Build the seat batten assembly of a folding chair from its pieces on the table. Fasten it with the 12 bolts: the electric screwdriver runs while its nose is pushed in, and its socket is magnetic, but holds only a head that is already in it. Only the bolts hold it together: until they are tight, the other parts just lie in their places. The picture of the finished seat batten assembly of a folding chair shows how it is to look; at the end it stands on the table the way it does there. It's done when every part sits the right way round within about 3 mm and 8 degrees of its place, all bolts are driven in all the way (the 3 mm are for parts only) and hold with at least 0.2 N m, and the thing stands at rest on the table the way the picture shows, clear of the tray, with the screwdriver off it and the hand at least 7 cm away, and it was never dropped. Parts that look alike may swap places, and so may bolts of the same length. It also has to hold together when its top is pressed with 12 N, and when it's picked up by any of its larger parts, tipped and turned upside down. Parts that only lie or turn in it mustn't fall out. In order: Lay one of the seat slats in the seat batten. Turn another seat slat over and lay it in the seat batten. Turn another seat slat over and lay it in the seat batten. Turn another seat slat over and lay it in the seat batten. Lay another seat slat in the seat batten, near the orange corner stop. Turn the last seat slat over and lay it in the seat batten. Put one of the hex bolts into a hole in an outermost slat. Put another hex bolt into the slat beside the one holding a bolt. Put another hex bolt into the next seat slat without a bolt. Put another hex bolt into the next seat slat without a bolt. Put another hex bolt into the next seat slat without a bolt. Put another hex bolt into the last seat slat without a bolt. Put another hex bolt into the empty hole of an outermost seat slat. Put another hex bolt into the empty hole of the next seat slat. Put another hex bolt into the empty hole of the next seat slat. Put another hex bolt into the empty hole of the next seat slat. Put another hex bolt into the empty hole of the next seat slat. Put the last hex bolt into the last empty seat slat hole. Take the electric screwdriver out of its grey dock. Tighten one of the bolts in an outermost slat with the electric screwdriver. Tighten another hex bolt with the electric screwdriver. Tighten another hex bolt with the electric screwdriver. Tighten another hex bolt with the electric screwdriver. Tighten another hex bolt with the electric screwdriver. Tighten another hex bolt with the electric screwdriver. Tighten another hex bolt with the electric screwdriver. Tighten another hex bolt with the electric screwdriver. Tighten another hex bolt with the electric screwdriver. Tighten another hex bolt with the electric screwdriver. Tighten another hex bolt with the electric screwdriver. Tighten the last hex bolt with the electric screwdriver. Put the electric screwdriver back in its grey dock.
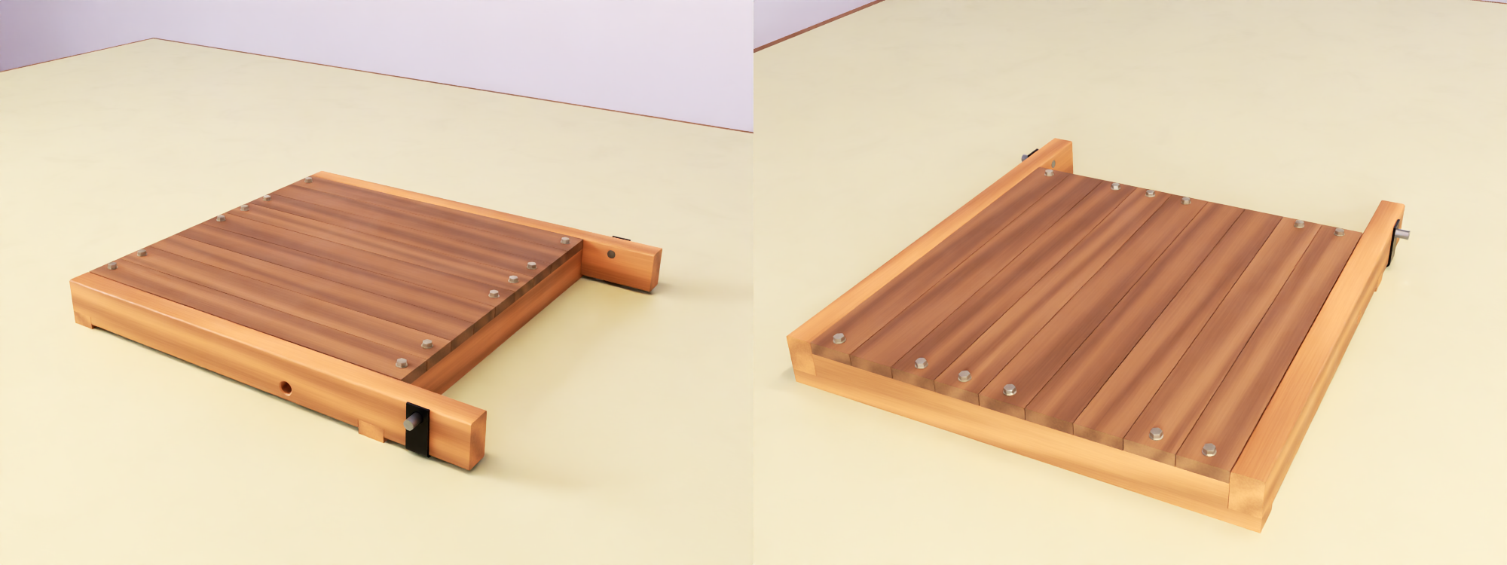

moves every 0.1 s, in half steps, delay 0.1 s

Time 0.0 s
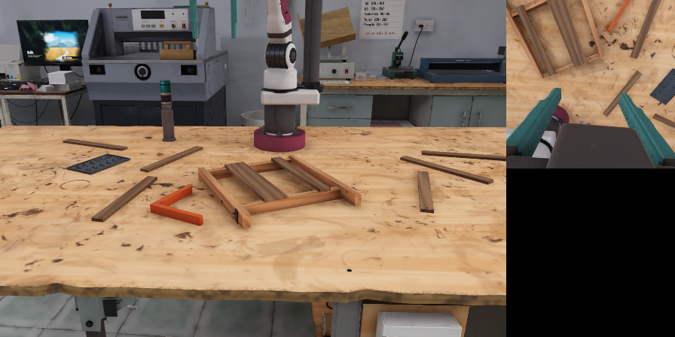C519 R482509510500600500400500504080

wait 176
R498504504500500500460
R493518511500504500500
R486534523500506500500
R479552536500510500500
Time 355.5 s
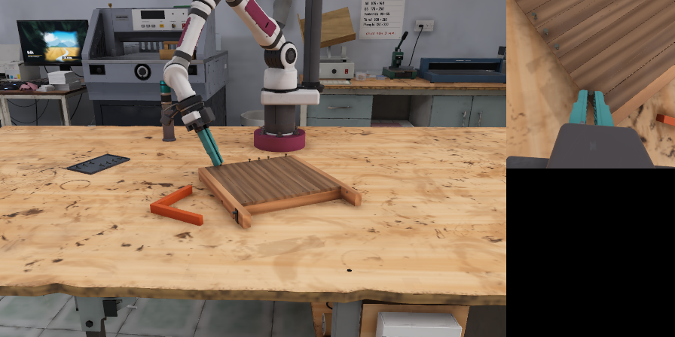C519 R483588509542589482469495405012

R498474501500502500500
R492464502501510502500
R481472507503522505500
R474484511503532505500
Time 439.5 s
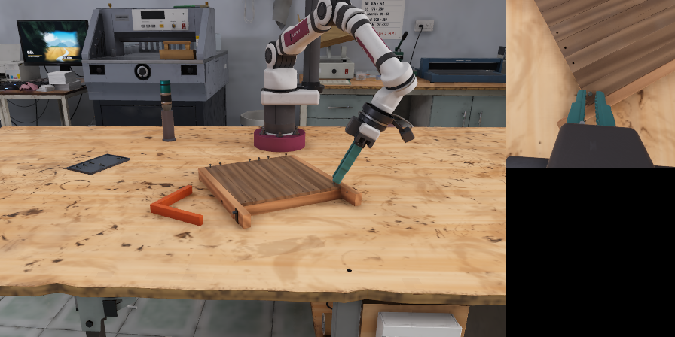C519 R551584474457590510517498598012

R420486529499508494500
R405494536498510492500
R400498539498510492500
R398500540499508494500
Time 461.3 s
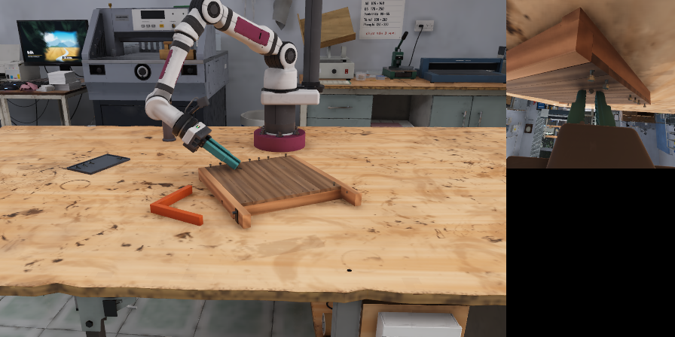C519 R495587504580557482523499597012

R500502500
R500502500500500500497
hold
R500502500500500500497
R501502502500500500497
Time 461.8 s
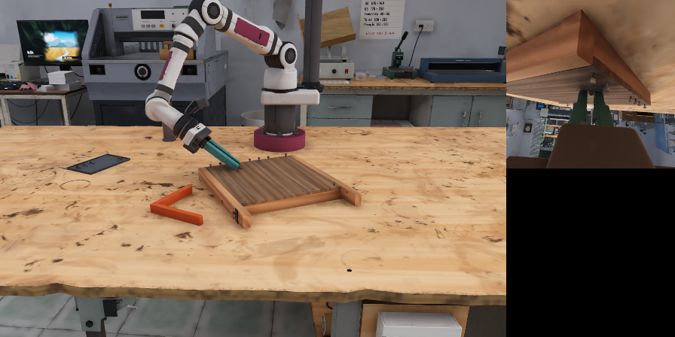C519 R495588503580557481523499597009

hold
hold
hold
hold
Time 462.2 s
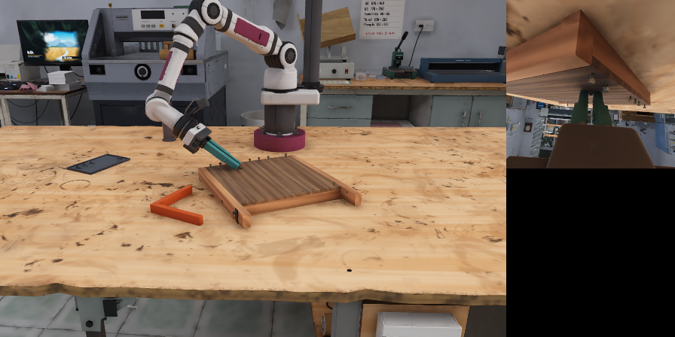C519 R495588504580556481523499597006

hold
hold
hold
hold
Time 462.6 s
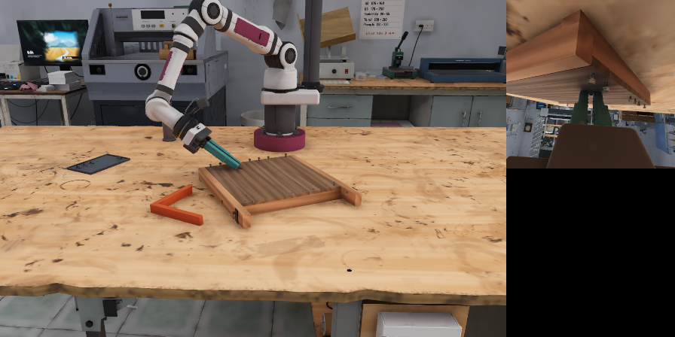C519 R495588504580556481523499597006

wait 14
R500494500
R500474500501500502500
R506456494502500508500
R520452483504498519500
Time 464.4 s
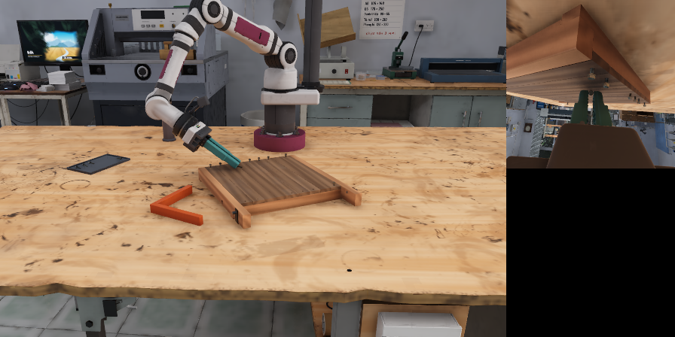C519 R495585504580557481523499597006

R535460472508498528500
R542478468511500533500
R542492468510500536500
R543498467511500538500
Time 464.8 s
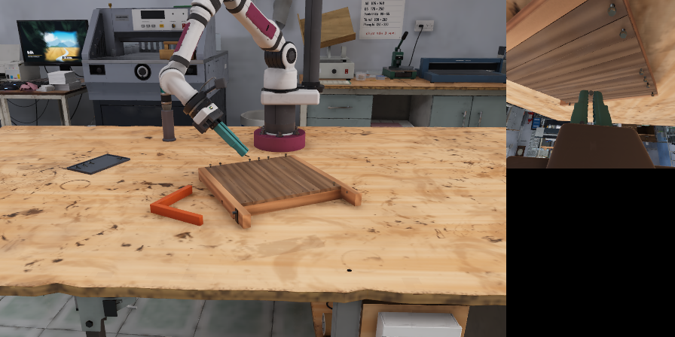C519 R501578499568572485523498597006

R542500465511500538500
R542500465508500537500
R542500465508498537500
R542500465510498536500
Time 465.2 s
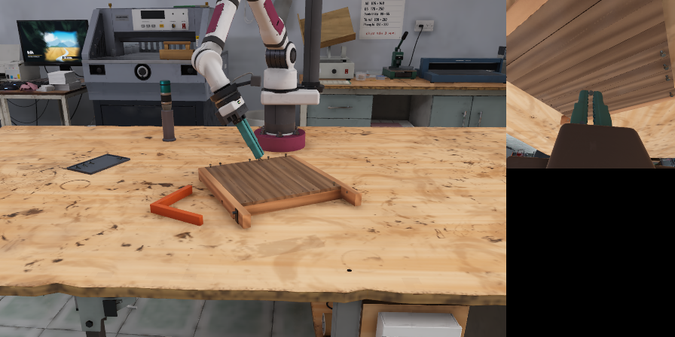C519 R510578492545589492523497597006

R542500465510500536500
R542500465508500537500
R543500467508500537500
R543500467508500537500
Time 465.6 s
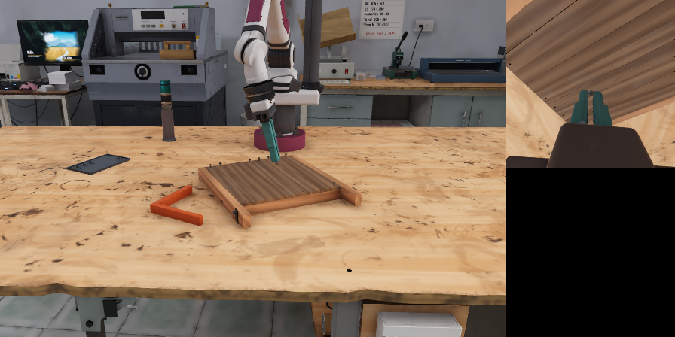C519 R519578485519598499523496597006

R542500465510500536500
R542500465510500536500
R542502465509500539500
R542502465509498539500
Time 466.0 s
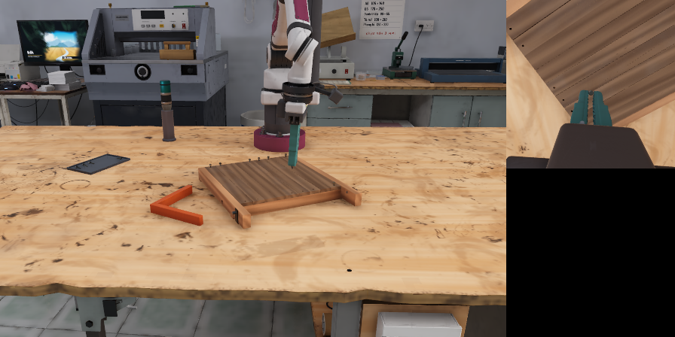C519 R528577477492599507523495597006

R542504465508498537500
R540512466509498534500
R533524473506498529500
R520534486503498517500
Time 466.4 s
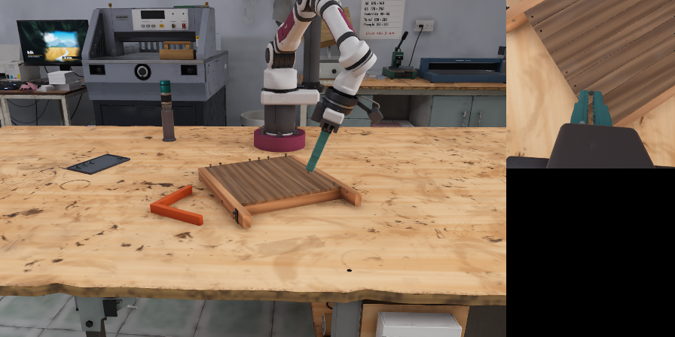C519 R537578470465593514524495597006

R508534493501500506500
R503520498501500502500
R500506500
hold
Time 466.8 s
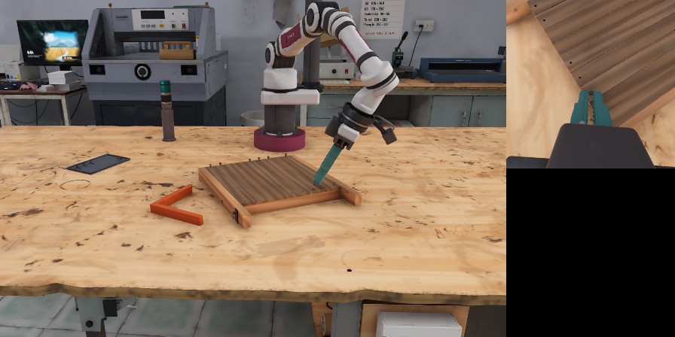C519 R540584468458589516524494597006

hold
hold
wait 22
R500502500
R499504498
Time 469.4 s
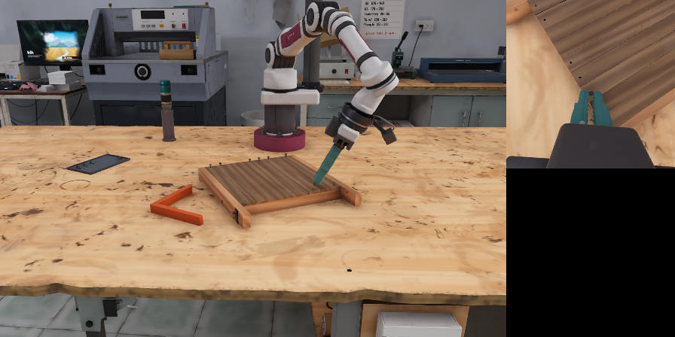C519 R539584468458589515524495597006

R499506498
R500508500
R500508500
hold
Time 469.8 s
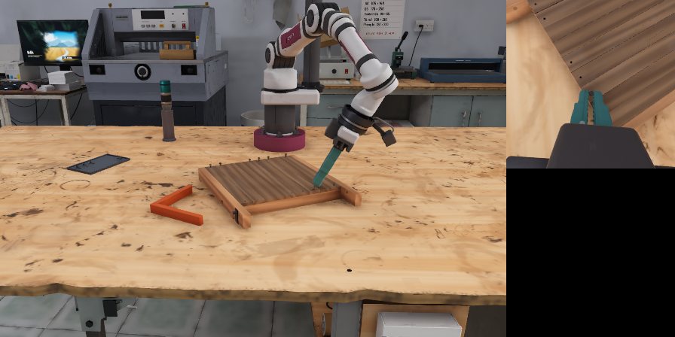C519 R539585468458589515524495597006

R498502501
R498502501
R496504500
hold
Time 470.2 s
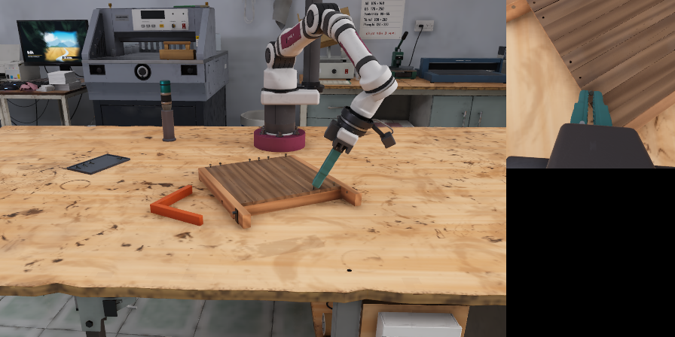C519 R539586468458589515524495597006

R498502501
R500504500
hold
hold
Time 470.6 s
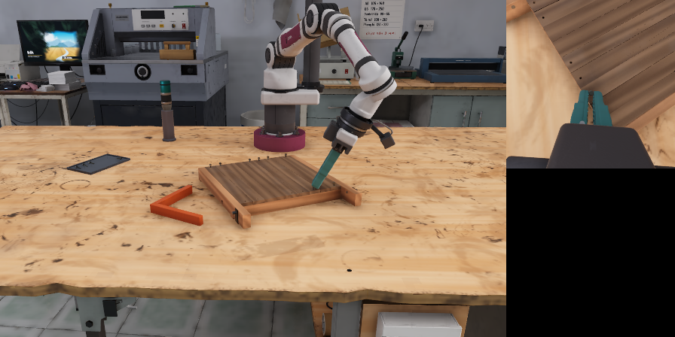C519 R539586468458589515524495597006

hold
hold
hold
hold
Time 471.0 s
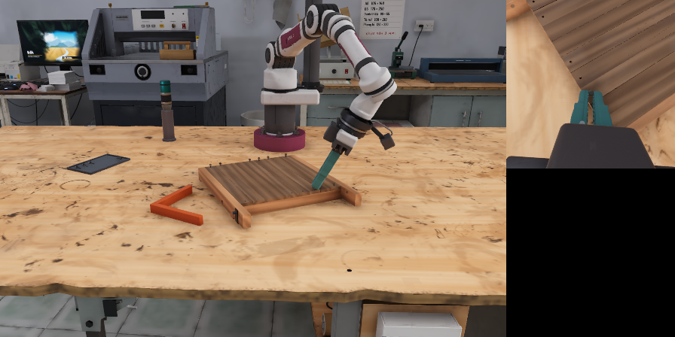C519 R539587468458589515524495597006

hold
hold
hold
hold
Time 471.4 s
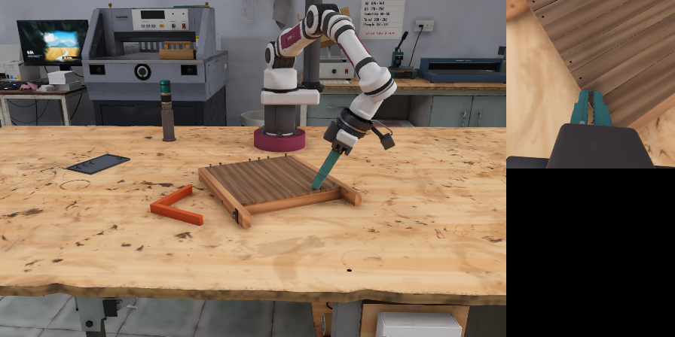C519 R539587468458589515524495597006

hold
hold
R500502500
R500504500
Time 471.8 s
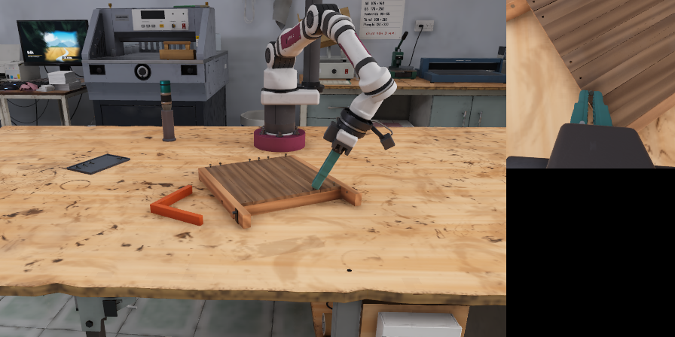C519 R539587468458589515524495597006

R500506500
R500506500
R500506500
hold
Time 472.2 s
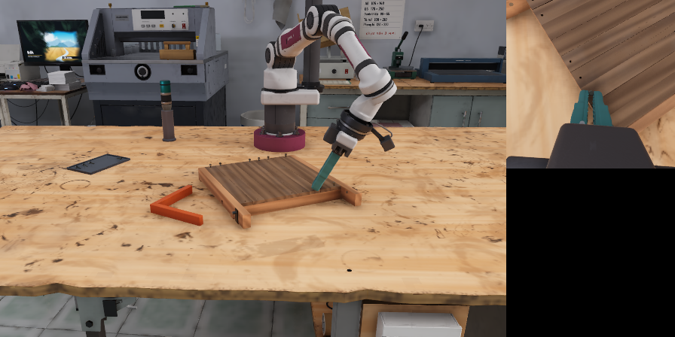C519 R539588468458589515524495597006

hold
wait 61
R500502500500500500506
R500500500
R500498500
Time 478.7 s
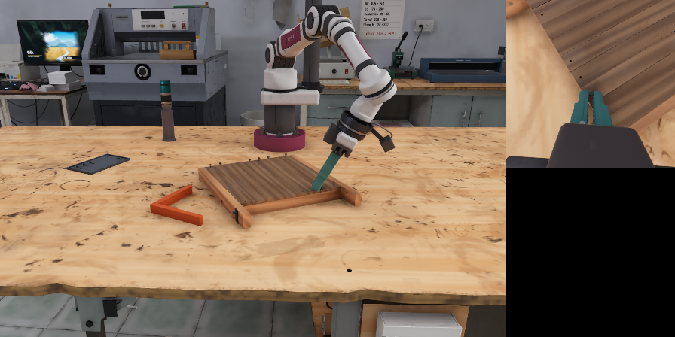C519 R539588468458589515524495597006

R498482501
R492464502
R464466514499502498500
R432480531
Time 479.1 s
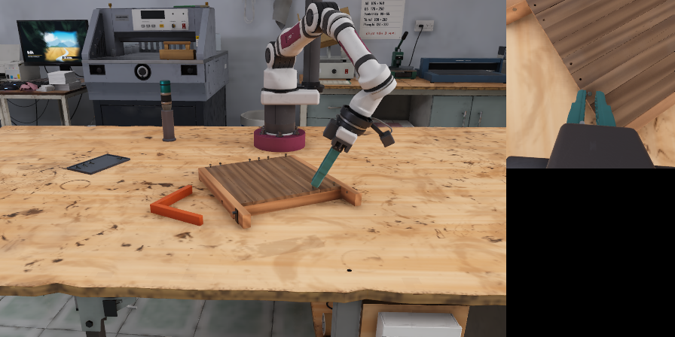C519 R538584468458589515524495597012

R411490542500504496500
R404496546500504496500
R399500546498504497500
R399500546498504497500
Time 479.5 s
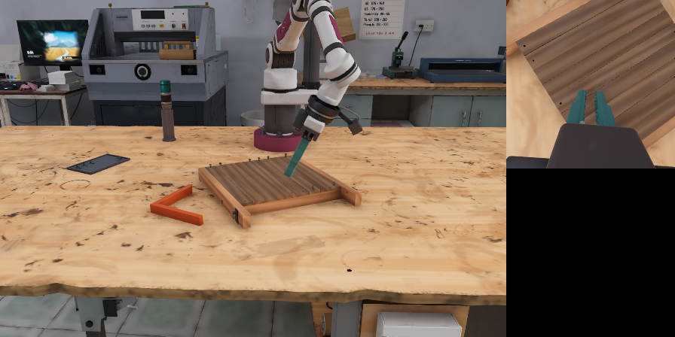C519 R522581476461591515525495597012

R399500546499504498500
R399500546501504497500
R399500546501504497500
R399500546498504497500
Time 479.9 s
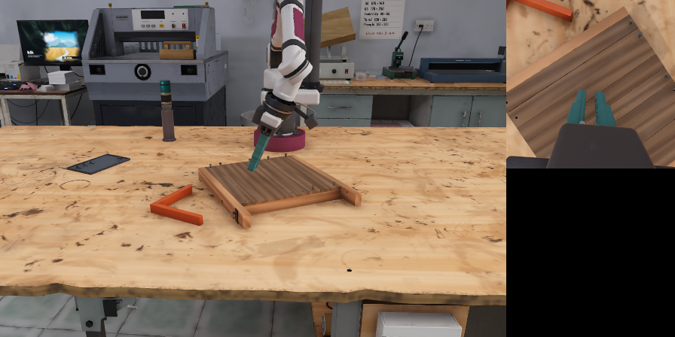C519 R501582486464592514528496596012

R399500546
R401500548499504498500
R399500546499504498500
R399500546498504497500
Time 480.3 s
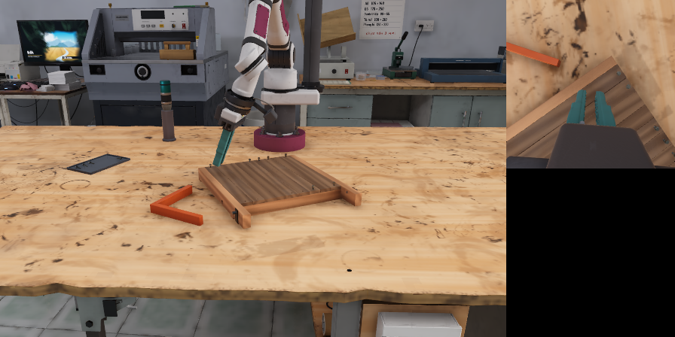C519 R480582495468594514530496595012

R401500545
R399500546499504498500
R399500546499504498500
R399500546499504498500
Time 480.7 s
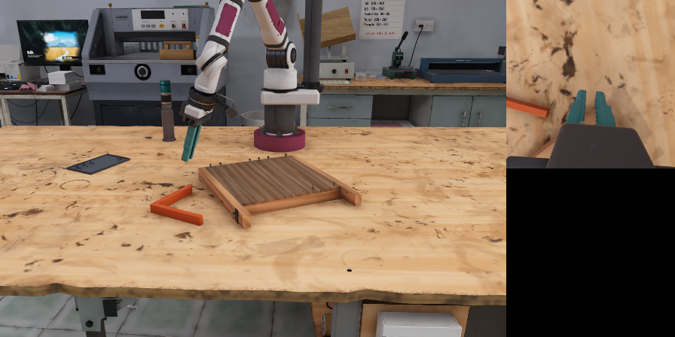C519 R459582505471595513533497594012

R398500545499502498500
R397500546499502498500
R398500547497504499500
R399500546497504499500
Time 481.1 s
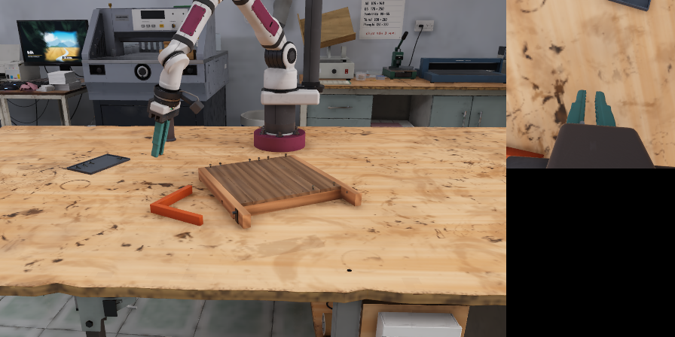C519 R439582514475596512535497594012

R399500546498504497500
R397500546
R397500546497502499500
R398500547497504499500
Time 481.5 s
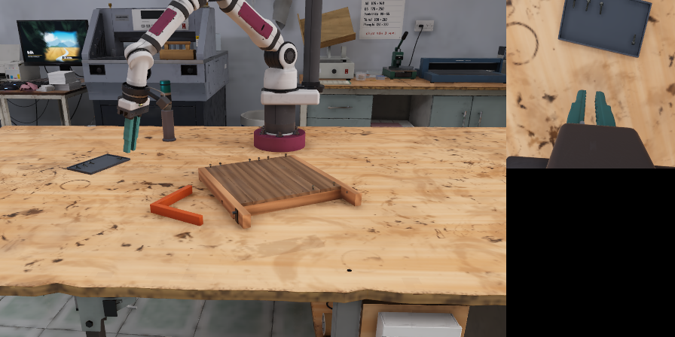C519 R418582524478597511537498593012

R398500547497504499500
R399502546497502499500
R406516542497502499500
R419532537497502499500
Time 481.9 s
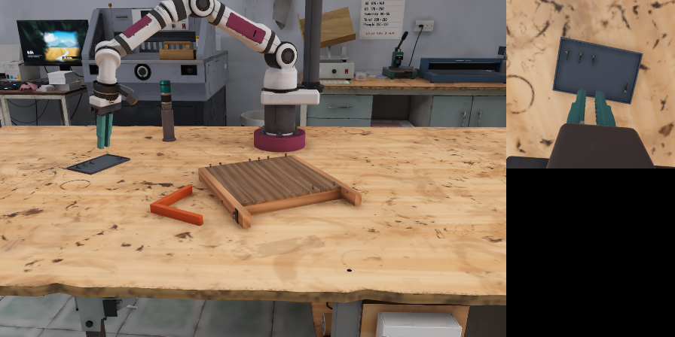C519 R397582533481598509539499592012

R447542525
R474544511
R489530502
hold
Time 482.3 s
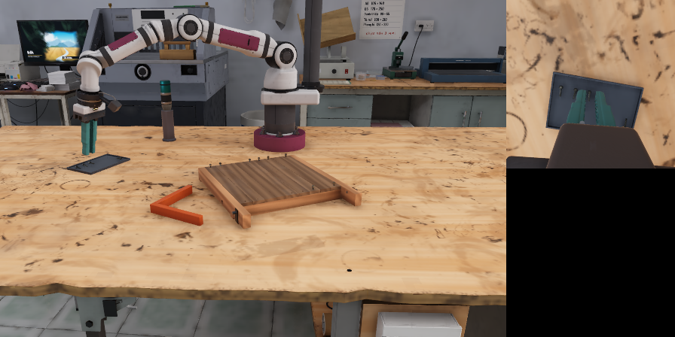C519 R386590539482598508540499591012

hold
hold
hold
hold
hold
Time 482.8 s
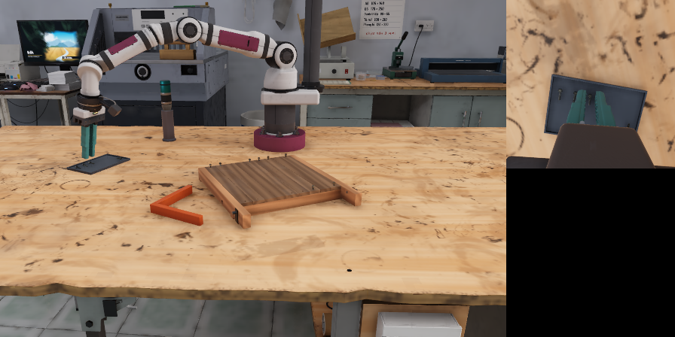C519 R385591539481598508540500592012

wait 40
R500506500
R498514501500498500500
R497518499
R497516499500498500500
R498514501
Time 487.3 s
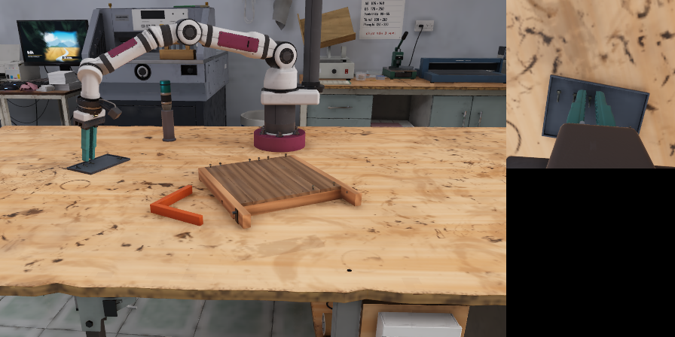C519 R385593539481598508540500592012

R498512501
hold
R500502500
R500502500500500500497
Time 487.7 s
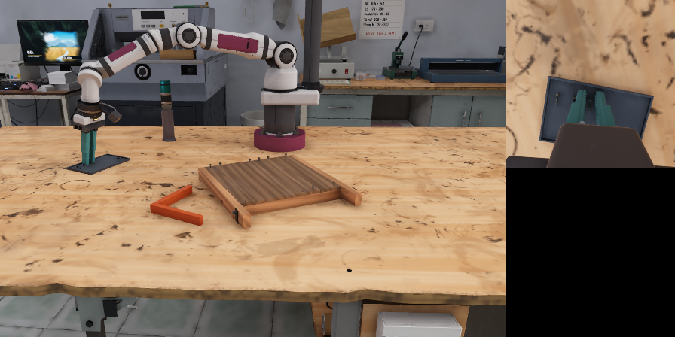C519 R385596539481598508539500592012

R500502500500500500505
hold
R500502500500500500505
hold
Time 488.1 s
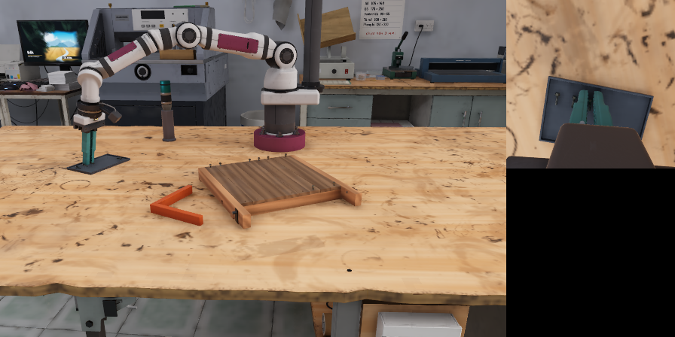C519 R385596539481598508539500592007

hold
R500502500500500500505
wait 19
R500492500
R500474500
R511454496500498500500
R537446487500492500500
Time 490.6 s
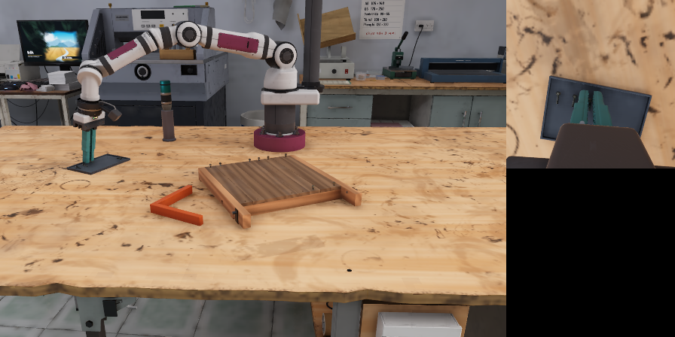C519 R385593539481598508539500592006

R564452478502486499500
R589472473501480497500
R602490467501478497500
R606496467501476497500
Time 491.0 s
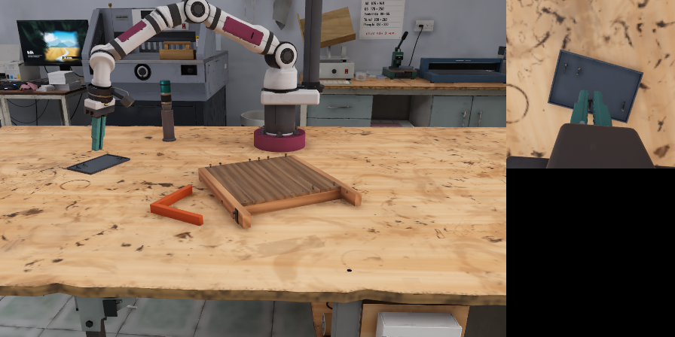C519 R396584535480598506530500595006

R605498465501476497500
R605498465501476497500
R605498465501478497500
R606498467500478496500
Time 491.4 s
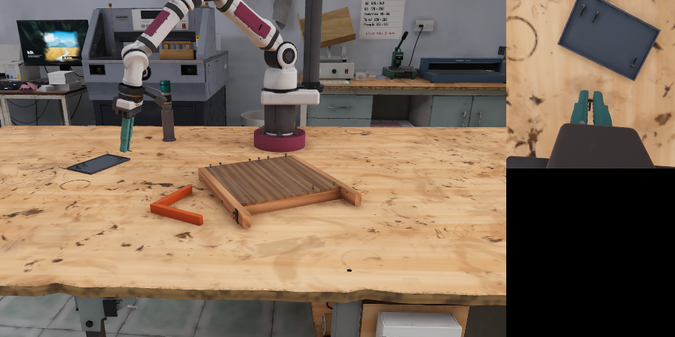C519 R418584527478598503513500599006

R605498465500476496500
R605498465501476497500
R606498467501476497500
R606498467501476497500
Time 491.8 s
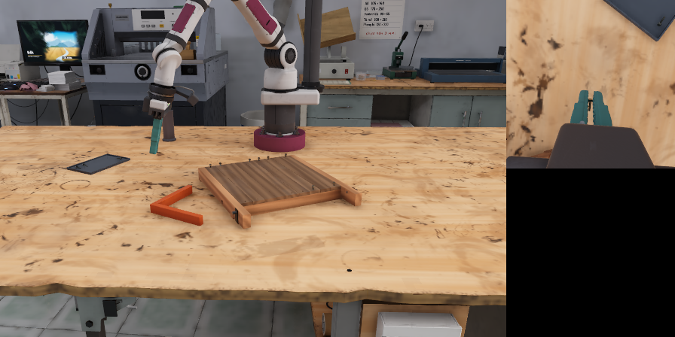C519 R439583520478598500496499600006

R605498465500476496500
R603498466500476496500
R603498466501476497500
R605500465499476498500
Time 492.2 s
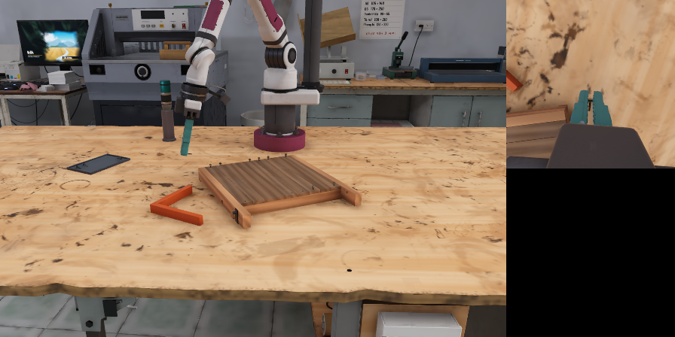C519 R461582513479598497479499598006

R605500465498476497500
R606500467500476496500
R592508471501480497500
R565528480501486497500
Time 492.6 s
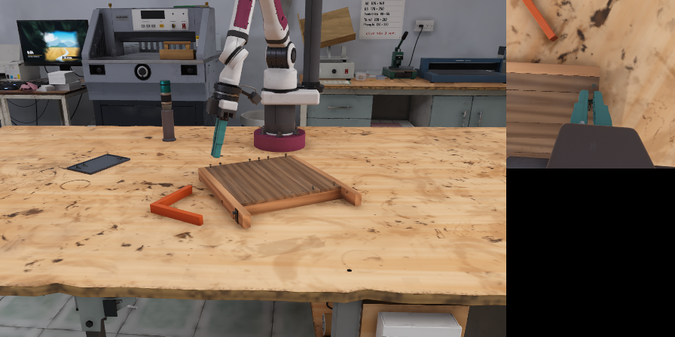C519 R482581506480598493463499593006

R538540489500492496500
R516532495
R504518500
R500508500
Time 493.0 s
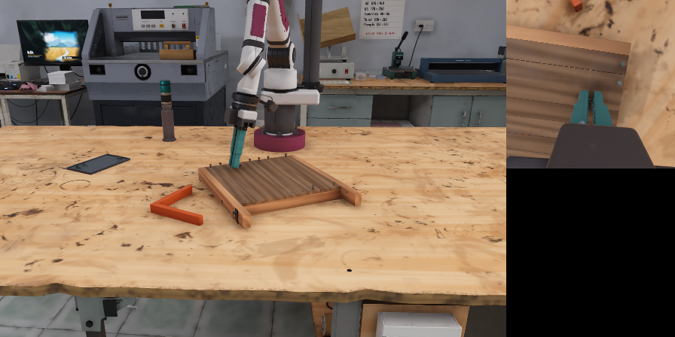C519 R492588503481598492457499590006

R500502500498500501514
R500502500500500500506
hold
hold
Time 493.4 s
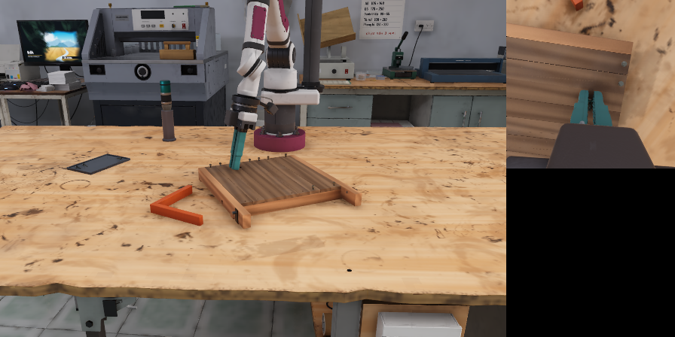C519 R492588503482598491457500590010

hold
hold
hold
hold
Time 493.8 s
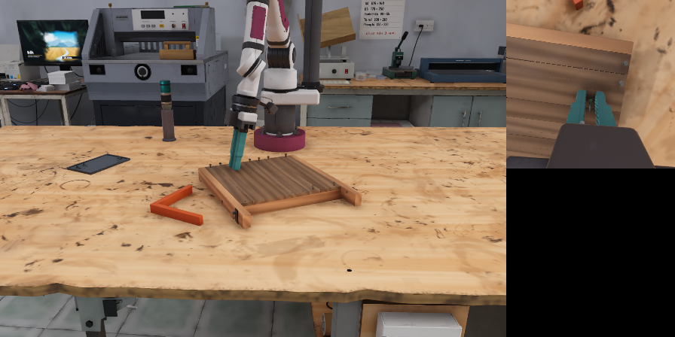C519 R492588503482598492457500590012

hold
hold
hold
hold
